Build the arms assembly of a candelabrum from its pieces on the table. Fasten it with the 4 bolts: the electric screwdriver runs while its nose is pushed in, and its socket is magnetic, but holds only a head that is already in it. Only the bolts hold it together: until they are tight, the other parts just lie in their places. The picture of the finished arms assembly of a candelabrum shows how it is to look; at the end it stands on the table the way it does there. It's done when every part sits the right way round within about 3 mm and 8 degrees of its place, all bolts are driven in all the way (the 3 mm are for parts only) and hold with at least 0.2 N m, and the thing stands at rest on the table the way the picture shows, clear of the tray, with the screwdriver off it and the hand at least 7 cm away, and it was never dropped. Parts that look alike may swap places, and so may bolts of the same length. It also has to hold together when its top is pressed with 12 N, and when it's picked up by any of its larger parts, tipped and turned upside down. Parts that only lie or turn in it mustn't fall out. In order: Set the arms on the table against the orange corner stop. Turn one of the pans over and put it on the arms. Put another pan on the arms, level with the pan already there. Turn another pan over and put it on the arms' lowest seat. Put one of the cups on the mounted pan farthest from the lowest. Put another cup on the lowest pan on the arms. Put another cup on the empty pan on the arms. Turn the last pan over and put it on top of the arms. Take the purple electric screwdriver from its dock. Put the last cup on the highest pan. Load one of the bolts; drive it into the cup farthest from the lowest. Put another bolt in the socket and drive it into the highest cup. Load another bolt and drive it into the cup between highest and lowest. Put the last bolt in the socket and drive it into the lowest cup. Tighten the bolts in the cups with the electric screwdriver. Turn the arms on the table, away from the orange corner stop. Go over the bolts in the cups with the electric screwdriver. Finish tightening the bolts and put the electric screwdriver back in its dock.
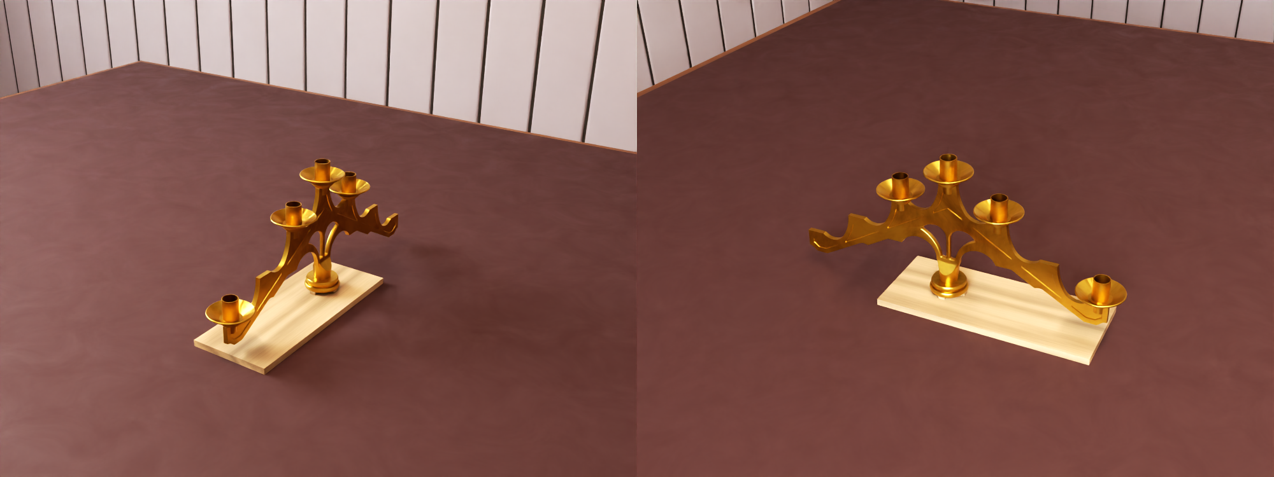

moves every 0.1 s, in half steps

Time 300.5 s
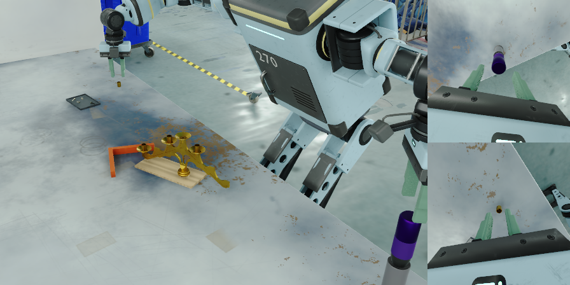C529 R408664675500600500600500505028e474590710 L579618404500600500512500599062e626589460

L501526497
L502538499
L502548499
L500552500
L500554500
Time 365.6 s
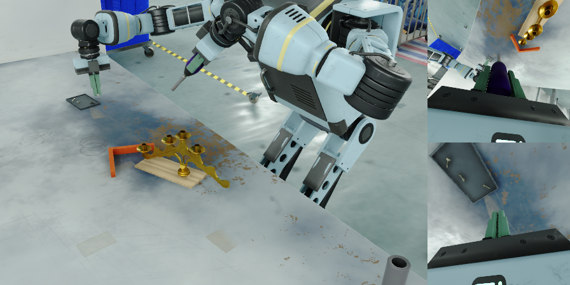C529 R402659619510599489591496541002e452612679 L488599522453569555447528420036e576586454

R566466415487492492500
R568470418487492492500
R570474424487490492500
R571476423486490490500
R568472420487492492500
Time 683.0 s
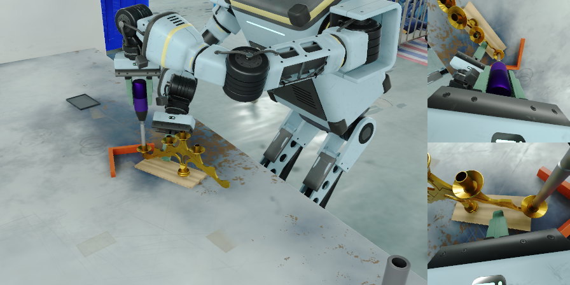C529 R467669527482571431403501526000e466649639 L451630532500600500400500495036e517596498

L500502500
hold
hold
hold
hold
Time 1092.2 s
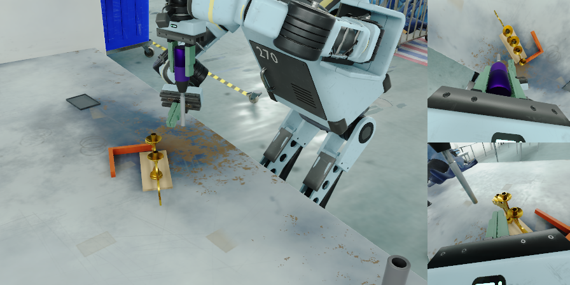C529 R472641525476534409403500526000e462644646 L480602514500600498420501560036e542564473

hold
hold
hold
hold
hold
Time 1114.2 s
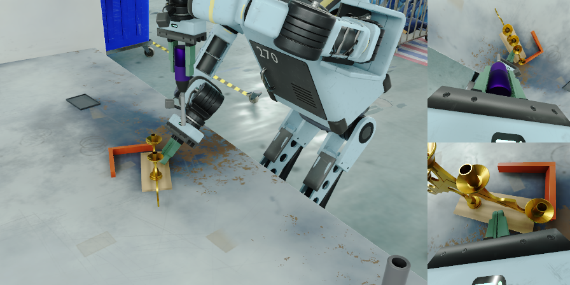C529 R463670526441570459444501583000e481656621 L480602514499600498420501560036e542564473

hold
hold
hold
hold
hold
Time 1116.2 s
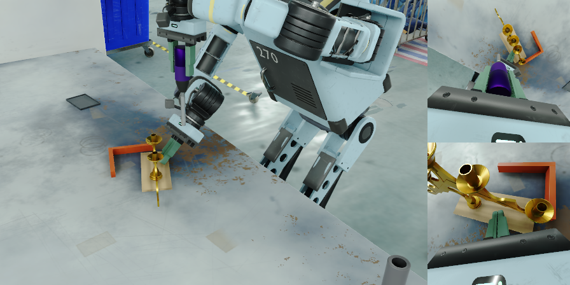C529 R463670526441570459444501583000e481656621 L480602515499600498420501560036e542564473

hold
hold
hold
hold
hold
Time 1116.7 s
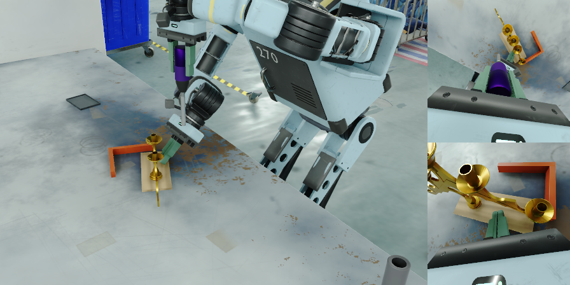C529 R463670526441570459444501583000e481656621 L480602514499600498420501560036e542564473

hold
hold
hold
hold
hold
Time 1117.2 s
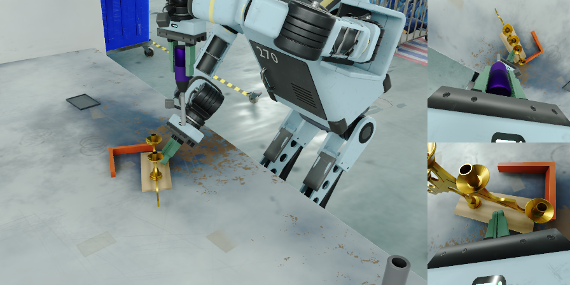C529 R463670526441570459444501583000e481656621 L480602514499600498420501560036e542564473

hold
hold
hold
hold
hold
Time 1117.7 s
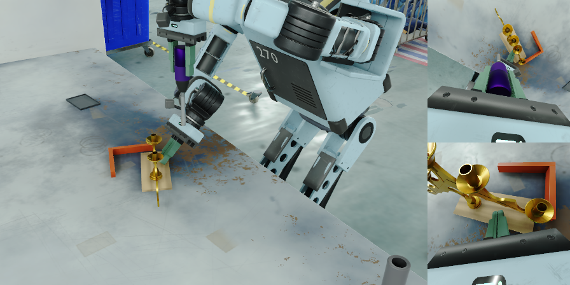C529 R463670526441570459444501583000e481656621 L480602514499600498420501560036e542564473

hold
hold
hold
hold
hold
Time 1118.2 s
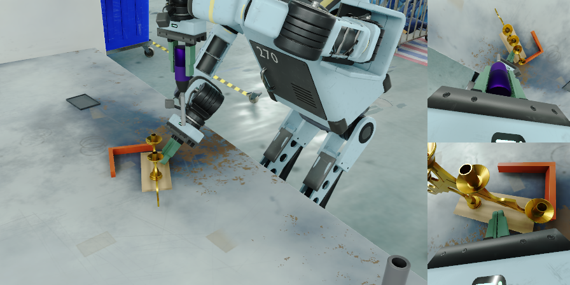C529 R463670526441570459444501583000e481656621 L480602514499600498420501560036e542564473

hold
hold
hold
hold
hold
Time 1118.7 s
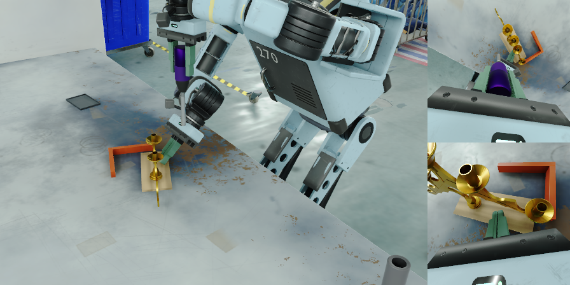C529 R463670526441570459444501583000e481656621 L480602514499600498420501560036e542564473

hold
hold
hold
hold
hold
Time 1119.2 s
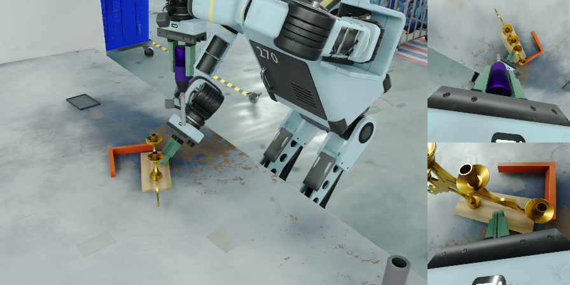C529 R463670526441570459444501583000e481656621 L480602514499600498420501560036e542564473

hold
hold
hold
hold
hold
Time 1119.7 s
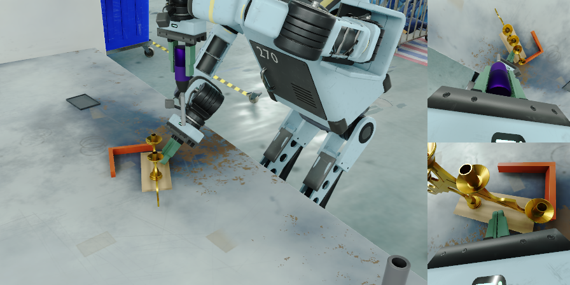C529 R463670526441570459444501583000e481656621 L480602515499600498420501560036e542564473

hold
hold
hold
hold
hold
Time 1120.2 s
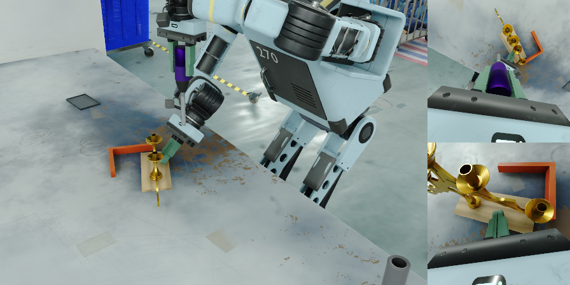C529 R463670526441570459444501583000e481656621 L480602515499600498420501560036e542564473

hold
hold
hold
hold
hold
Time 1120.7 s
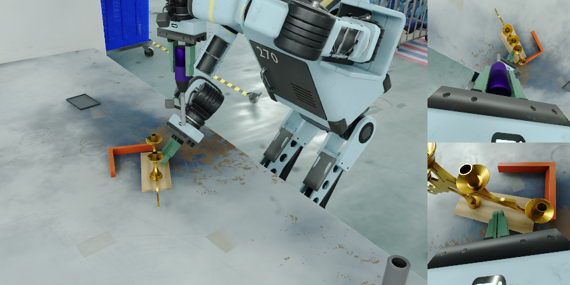C529 R463670526441570459444501583000e481656621 L480602514499600498420501560036e542564473

hold
hold
hold
hold
hold
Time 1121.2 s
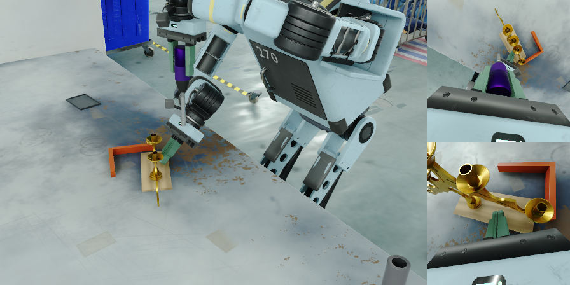C529 R463670526441570459444501583000e481656621 L480602514499600498420501560036e542564473

hold
hold
hold
hold
hold
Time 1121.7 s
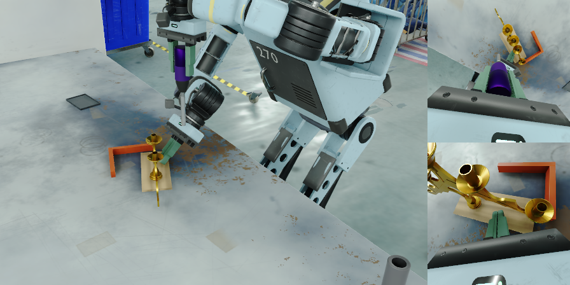C529 R463670526441570459444501583000e481656621 L480602515499600498420501560036e542564473

hold
hold
hold
hold
hold
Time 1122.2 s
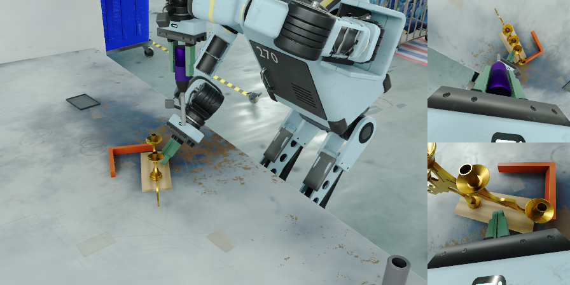C529 R463670526441570459444501583000e481656621 L480602514499600498420501560036e542564473

hold
hold
hold
hold
hold
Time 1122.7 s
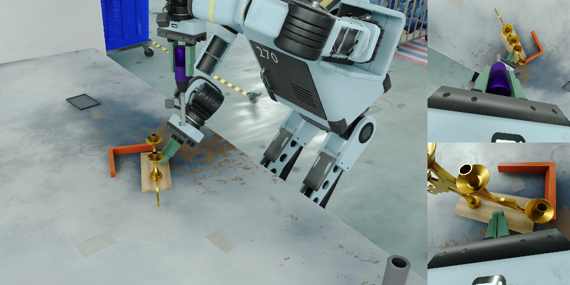C529 R463670526441570459444501583000e481656621 L480602514499600498420501560036e542564473

hold
hold
hold
hold
hold
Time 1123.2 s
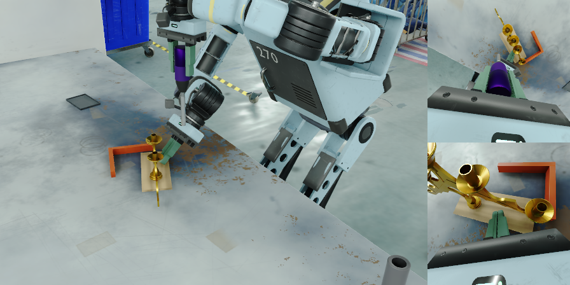C529 R463670526441570459444501583000e481656621 L480602515499600498420501560036e542564473

hold
hold
hold
hold
hold
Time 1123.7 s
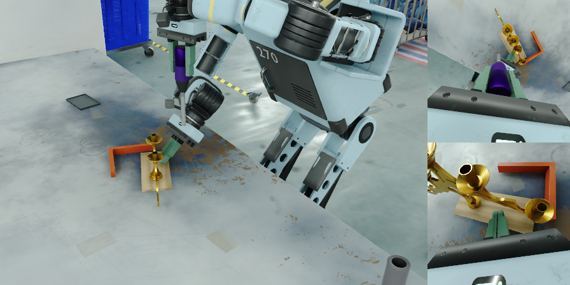C529 R463670526441570459444501583000e481656621 L480602514499600498420501560036e542564473

hold
hold
hold
hold
hold
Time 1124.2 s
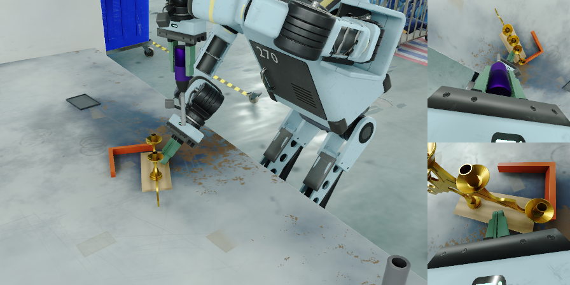C529 R463670526441570459444501583000e481656621 L480602515499600498420501560036e542564473

hold
hold
hold
hold
hold
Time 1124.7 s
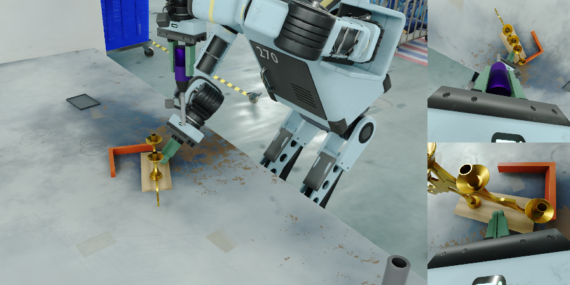C529 R463670526441570459444501583000e481656621 L480602514499600498420501560036e542564473

hold
hold
hold
hold
hold
